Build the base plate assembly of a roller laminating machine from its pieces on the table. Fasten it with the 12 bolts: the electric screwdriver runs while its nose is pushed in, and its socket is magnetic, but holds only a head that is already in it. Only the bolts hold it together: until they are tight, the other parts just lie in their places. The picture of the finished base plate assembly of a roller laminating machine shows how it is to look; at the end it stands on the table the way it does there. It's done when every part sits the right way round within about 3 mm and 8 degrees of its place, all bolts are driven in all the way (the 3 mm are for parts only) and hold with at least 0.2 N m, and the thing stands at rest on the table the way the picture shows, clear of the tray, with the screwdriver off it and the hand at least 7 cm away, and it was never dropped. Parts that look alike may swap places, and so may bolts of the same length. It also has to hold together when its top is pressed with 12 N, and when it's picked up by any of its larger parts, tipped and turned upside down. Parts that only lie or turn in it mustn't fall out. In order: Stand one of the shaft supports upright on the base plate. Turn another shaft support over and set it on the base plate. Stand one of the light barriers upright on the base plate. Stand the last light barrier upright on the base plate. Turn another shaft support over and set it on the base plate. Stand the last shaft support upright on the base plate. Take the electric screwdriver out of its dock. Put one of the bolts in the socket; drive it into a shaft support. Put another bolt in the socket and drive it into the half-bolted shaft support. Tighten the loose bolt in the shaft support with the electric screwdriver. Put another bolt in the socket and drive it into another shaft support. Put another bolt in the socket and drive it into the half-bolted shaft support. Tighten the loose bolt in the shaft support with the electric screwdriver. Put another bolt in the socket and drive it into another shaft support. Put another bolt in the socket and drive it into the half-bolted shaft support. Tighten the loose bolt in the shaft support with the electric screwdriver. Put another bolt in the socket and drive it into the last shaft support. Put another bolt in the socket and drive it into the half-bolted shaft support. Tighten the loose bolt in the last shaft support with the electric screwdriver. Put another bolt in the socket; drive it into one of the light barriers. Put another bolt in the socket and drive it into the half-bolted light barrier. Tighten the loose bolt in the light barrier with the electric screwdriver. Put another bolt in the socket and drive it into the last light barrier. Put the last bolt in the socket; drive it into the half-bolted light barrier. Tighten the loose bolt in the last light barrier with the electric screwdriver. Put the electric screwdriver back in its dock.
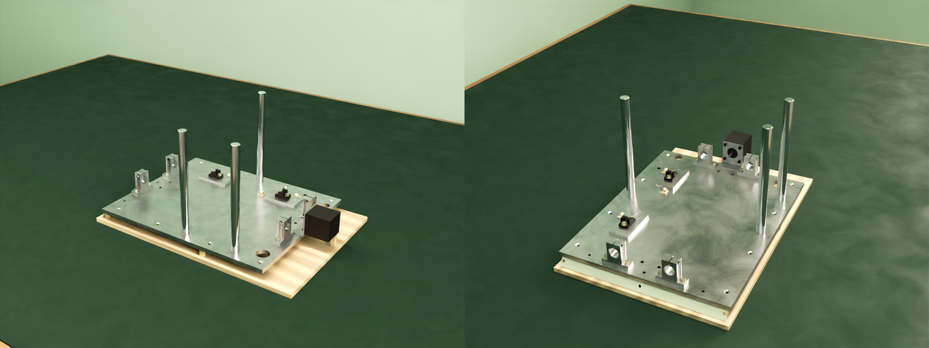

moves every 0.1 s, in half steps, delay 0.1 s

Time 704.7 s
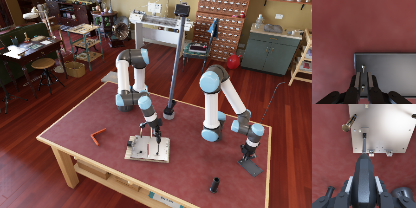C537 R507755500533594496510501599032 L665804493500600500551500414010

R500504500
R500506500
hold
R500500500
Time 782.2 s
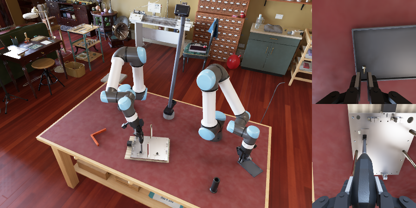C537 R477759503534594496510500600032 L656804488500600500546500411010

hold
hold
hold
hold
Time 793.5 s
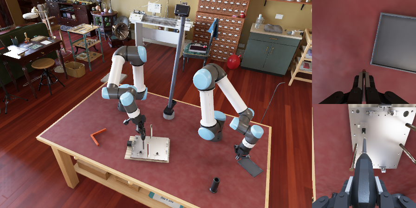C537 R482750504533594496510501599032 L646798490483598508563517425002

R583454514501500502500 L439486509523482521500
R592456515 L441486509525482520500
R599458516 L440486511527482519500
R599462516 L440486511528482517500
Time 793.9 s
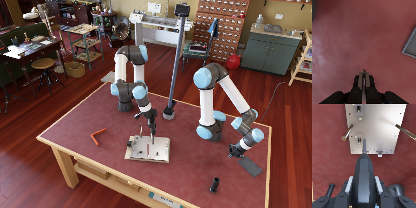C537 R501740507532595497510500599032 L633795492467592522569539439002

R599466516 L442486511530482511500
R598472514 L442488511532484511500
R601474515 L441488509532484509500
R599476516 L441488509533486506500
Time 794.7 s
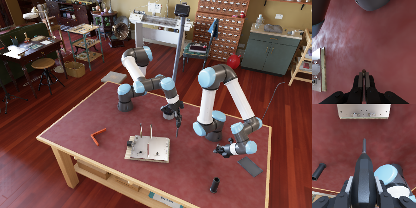C537 R542729513532595496510500599032 L607790496451571550574565482002

R513496501 L444490510535490497500
R503498501499500498500 L441492509535490495500
L441492509534490493500
L444492510534492493500
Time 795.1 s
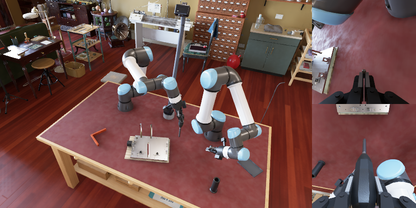C537 R545729514533594496510500599032 L594788498449558564577563504002

L441492509533492491500
L443492508532494489500
L444492510534494488500
L441492509533494487500
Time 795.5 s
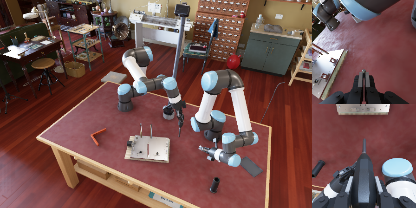C537 R544729514533594496510501599032 L581786500450545574582553523002

L441494509533496485500
L443494508531496485500
L443494508530496484500
L443494508531498481500
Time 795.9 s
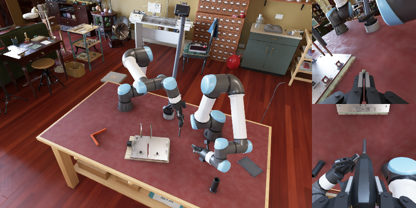C537 R544729514533594496510501599032 L568784502453532582586535536002

L443494508531500481500
L444494510529500482500
L446494511526500483500
L451494511524500484500
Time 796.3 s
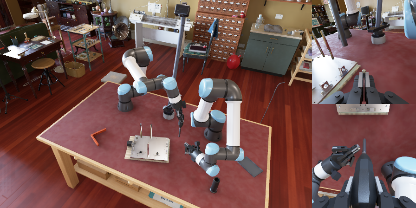C537 R544729514533594496510501599032 L555783505457520588590513541002

L459492516519498488500
L468490522511498491500
L479490523
L487490520502500499500
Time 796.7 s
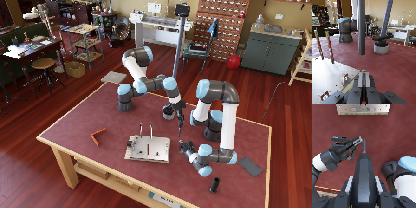C537 R544729514533594496510501599032 L547781509459513590591500542002

L492492516
L496496510
hold
hold
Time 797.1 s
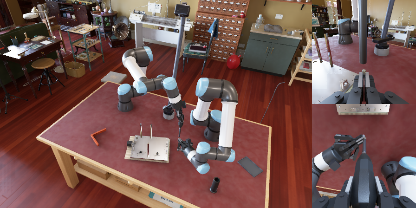C537 R544729514533594496510500599032 L545779512459513590591500542002

hold
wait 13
L500494500
L497484499
L497482499
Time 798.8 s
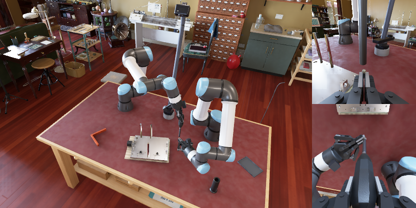C537 R544729514533594496510500599032 L545779512459513590591500542002

L500488500
L502492499
L500492500
L500490500
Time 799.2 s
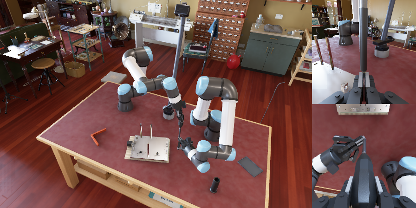C537 R544729514533594496510500599032 L545776511459513590591500542002

L500488500
L500488500
L500490500
L500492500
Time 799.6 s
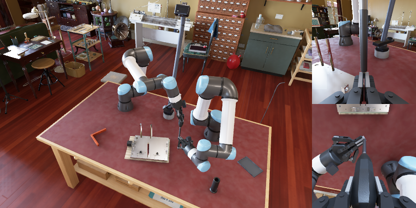C537 R544728514533594496510501600032 L545774511459513590591500542002

hold
R500506500 L501500502
L501506502
L500506500
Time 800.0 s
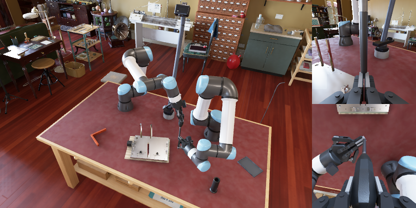C537 R544728514533594496510500600032 L545774512459513590591500542002

hold
hold
hold
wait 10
L500500500500500500504
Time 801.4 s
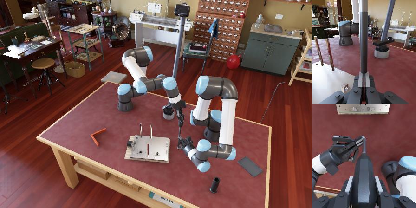C537 R544729514533594496510500599032 L545775512459513590591500542002

hold
hold
hold
L501500497
L502500495
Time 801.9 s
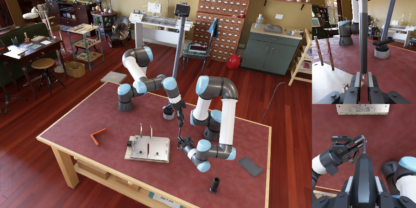C537 R544729514533594496510500599032 L545775512459513590591500542010

L504502490
L508502482
R493498499 L513502473
R484500498 L517500463
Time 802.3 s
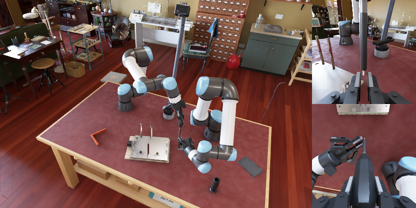C537 R544729513533594496510501599032 L546775509458513590591500542010

R466502496 L520496459501496502503
R447504496 L521490461503492501500
R426508493 L521480468503486501510
R413512492 L522472474501478502500
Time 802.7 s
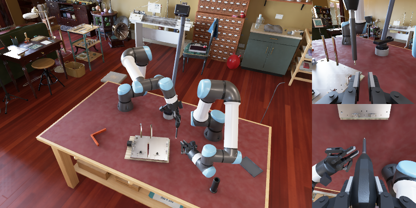C537 R537730513533594496510501599032 L550774501456512589589500545013

R403516490501500502500 L521466478503472503509
R399518489 L524462484503468503500
R399520489 L524460486503466503510
R401522490 L525460488503466503500
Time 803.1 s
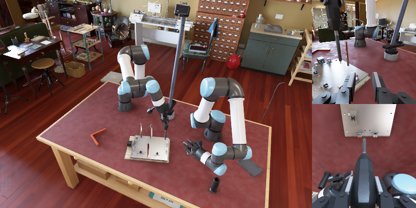C537 R516734511533594496510500600032 L555767496438510578579501562028

R404526491 L525464488503466503509
R403528490 L526464485501464504500
R407530490500500500500 L528466484501466504509
R410534491 L531466485503466503500
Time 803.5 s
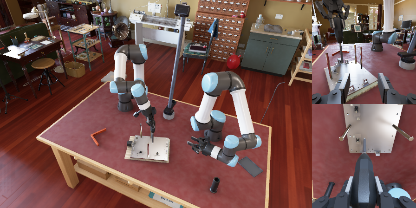C537 R494740508533594496510500600032 L561758493419507559559501581046

R421536491 L531468485503466503506
R437538493 L532470483501466504500
R459534495 L534472482501466504500
R476530499 L534472484501466504500
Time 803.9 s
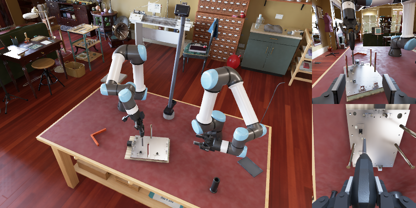C537 R477748507534594496510500600032 L568751489406504535535501594061

R489522500500500500500 L536476481501466504500
R497514499 L537478481501466504500
R500506500 L536480483501470502505
R500500500 L531484485501474502500
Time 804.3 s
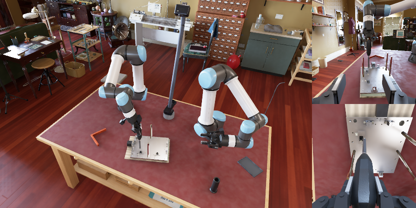C537 R474753506534594496510500600032 L577746485400501509509501600061

L523488488501480502495
L516492491501486502500
L509496494501492502500
hold
